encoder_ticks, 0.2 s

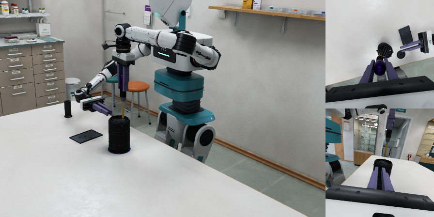R joints 42 39 -63 70 -31 73 -107, 440 -60 158, -18 98 -8, 98 18 0, 13. L joints 113 28 -95 97 -69 93 -111, 438 94 334, 1 0 -100, 0 -100 0, 35. Torso joints 398. Base. Camera 1179 1447 805, -55 -76 -35, -82 57 4
2527,2495,1331,2839,1696,2877,825,13,3331,2364,962,3152,1259,3104,783,35,398,0,0,2048

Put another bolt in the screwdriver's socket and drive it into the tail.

2527,2496,1331,2839,1696,2877,825,13,3323,2366,960,3157,1253,3097,784,0,399,0,0,2048
